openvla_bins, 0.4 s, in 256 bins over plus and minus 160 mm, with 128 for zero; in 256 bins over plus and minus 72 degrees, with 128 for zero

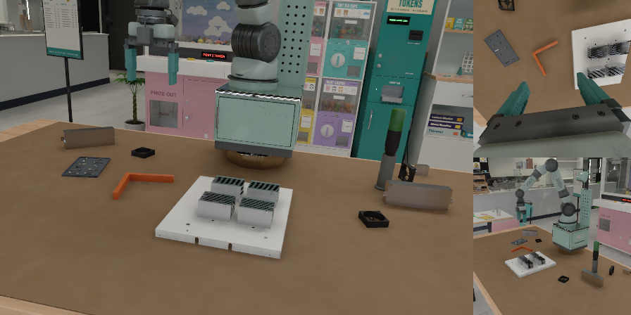R -203 -192 919, -7 94 33, 98 13 -17, 94. Camera 428, 7 -94 -33

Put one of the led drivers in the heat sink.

75 127 157 127 143 133 123
